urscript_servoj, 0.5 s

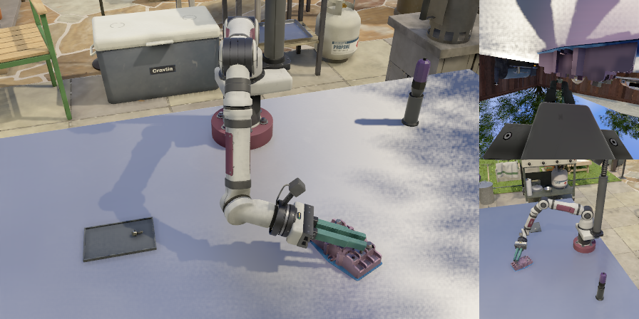R joints 17 70 84 64 88 1, 517 90 62, 39 89 -25, -92 40 1, 10. Camera 1089 -298 744, -78 21 -59, 27 96 -1
servoj([0.2900, 1.2290, 1.4615, 1.1186, 1.5327, 0.0260])
rq_move(222)

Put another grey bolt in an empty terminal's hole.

servoj([0.2888, 1.2397, 1.4531, 1.1206, 1.5227, 0.0267])
rq_move(234)
